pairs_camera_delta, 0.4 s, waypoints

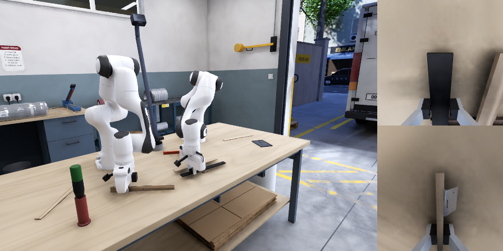R -300 312 1064, 2 97 23, -4 -23 97, 5. L 20 250 1207, 2 97 23, -55 -18 81, 25. Camera 1316, -3 -97 -23

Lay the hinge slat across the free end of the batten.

R: position x=+0 y=+0 z=+0 rotation rx=+0.0 ry=-0.1 rz=+0.1 grip=-5 | L: position x=-1 y=+0 z=+0 grip=+14
